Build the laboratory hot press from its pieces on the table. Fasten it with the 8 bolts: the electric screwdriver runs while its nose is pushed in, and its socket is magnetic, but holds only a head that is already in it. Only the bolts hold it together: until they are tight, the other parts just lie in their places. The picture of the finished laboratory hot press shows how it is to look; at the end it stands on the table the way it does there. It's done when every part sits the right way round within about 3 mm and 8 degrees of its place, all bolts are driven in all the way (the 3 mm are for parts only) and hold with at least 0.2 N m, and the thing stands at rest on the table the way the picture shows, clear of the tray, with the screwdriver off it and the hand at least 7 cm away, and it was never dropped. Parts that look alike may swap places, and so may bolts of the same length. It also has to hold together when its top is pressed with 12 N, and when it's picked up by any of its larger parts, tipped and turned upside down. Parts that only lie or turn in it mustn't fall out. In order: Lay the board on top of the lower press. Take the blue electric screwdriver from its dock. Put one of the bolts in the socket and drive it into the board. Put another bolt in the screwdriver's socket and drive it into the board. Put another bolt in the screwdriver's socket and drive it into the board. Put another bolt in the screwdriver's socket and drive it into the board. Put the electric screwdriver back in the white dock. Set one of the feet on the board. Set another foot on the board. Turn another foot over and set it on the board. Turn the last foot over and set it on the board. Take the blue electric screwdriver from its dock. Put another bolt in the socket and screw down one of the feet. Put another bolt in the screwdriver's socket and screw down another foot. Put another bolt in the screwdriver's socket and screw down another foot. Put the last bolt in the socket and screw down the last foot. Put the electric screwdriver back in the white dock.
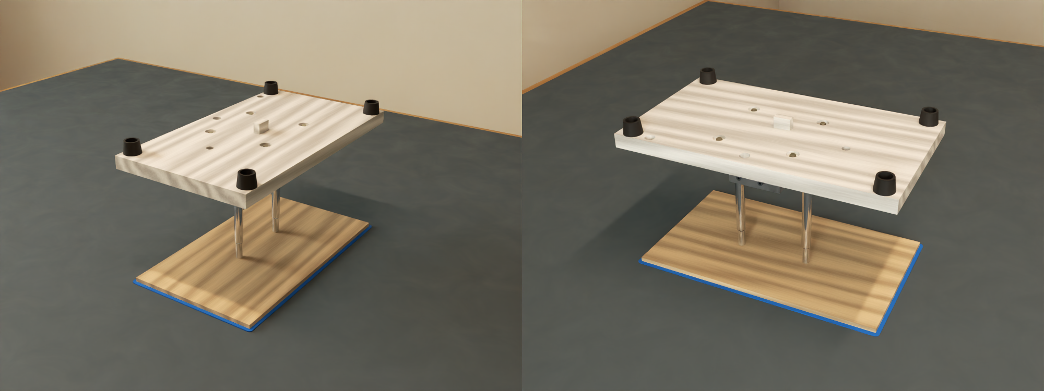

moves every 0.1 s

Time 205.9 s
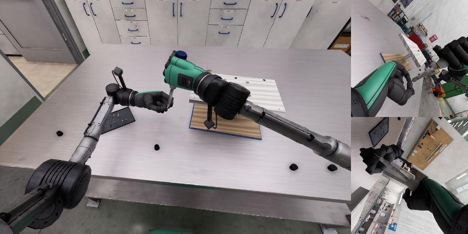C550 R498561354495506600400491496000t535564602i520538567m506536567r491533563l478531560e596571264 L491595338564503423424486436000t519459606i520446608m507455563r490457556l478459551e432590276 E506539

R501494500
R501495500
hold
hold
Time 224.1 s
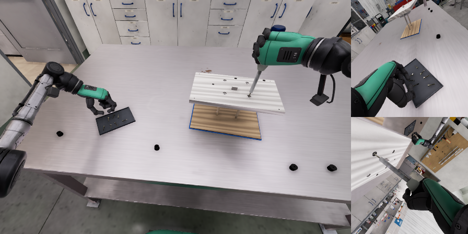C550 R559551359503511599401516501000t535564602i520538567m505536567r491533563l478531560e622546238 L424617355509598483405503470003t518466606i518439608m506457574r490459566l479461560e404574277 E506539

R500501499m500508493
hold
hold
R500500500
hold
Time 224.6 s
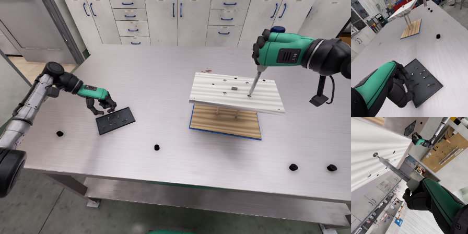C550 R559551359503511599401516501000t535564602i520538567m505537567r491533563l478531560e622546238 L424617355509598483405503470003t518466606i518439608m506457574r490459566l479461560e404574277 E506539

hold
hold
R500500499
hold
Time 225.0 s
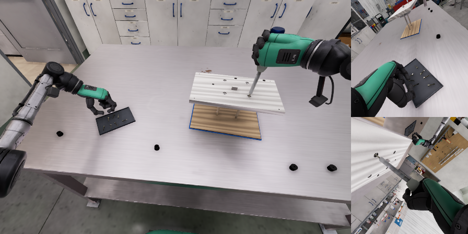C550 R559552358503511599401516501000t535564602i520538567m505537567r491533563l478531560e622546238 L424617355509598483405503470003t518466606i518439608m506457574r490459566l479461560e404574277 E506539

R500501500
R500502500
R500502499
R500501499r498510490
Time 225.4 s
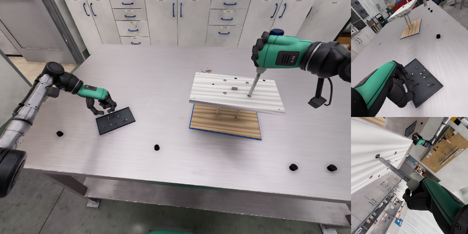C550 R559553358503511599401516501000t535564602i520538567m505537567r491533563l478531560e622546238 L424617355509598483405503470003t518466606i518439608m506457574r490459566l479461560e404574277 E506539

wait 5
Rr499511491
hold
R500500500
R500503500
R500505499m500508493
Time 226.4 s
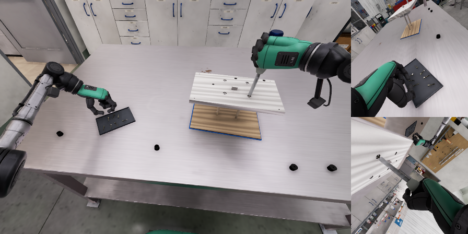C549 R559553359503511599401516501000t535564602i520538567m505536567r491533563l478531560e622547238 L424617355509598483405503470003t518466606i518439608m506457574r490459566l479461560e404574277 E506539

R500506499
R500506500
R500507500
R500507500500500500500
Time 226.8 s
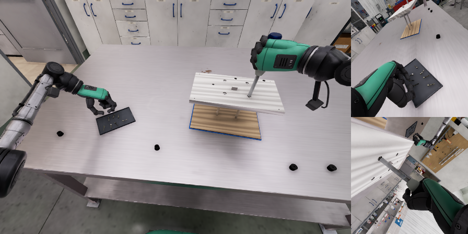C548 R562552362502511599401516500000t535564602i520538567m505536567r491533563l478531560e626544243 L427614357509598483405503469003t518466606i518439608m506457574r490459566l479461560e407571279 E506539

R500506500501500500500 L500500501
Ri501507491
R500505500
R500506500502500499500
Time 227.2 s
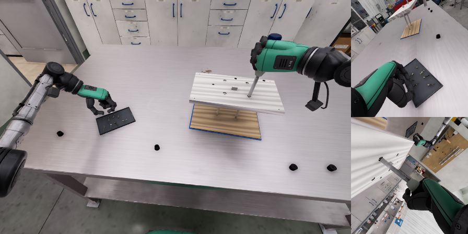C548 R562552362502511599401516500000t535564602i520538567m505536567r491533563l478531560e626544243 L427614357509598483405503469003t518466606i518439608m506457574r490459566l479461560e407571279 E506539

hold
hold
R500506501502500500500l500511488
hold
